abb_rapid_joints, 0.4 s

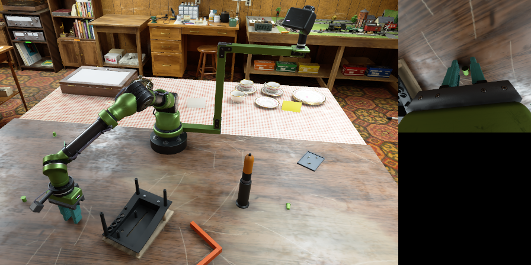R joints 2 57 -40 77 19 70 124, 468 -228 775, 0 0 -100, -21 -98 0, 28. Camera 1036 231 1515, -83 -7 -55, -10 99 2
MoveAbsJ [2.3,56.7,-40.1,76.9,18.7,70.4,123.9], vmax, fine, tool0;
g_MoveTo 28.0;

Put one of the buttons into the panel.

MoveAbsJ [2.3,56.7,-40.1,77.0,18.8,70.3,123.9], vmax, fine, tool0;
g_MoveTo 21.2;
